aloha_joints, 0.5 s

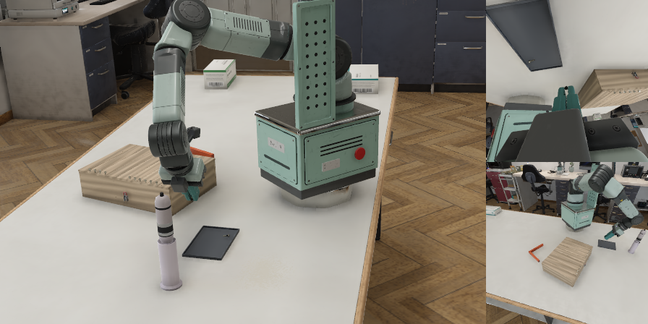R joints -70 68 50 96 -59 84 11, -23 383 114, 41 -39 -82, 69 72 1, 6. Camera -1368 1002 772, 81 -46 -37, -51 -86 -5
[-1.229, 1.193, 0.864, 1.669, -1.030, 1.473, 0.190, 0.07]

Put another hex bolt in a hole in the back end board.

[-0.968, 1.114, 0.890, 1.742, -0.865, 1.219, 0.528, 0.00]
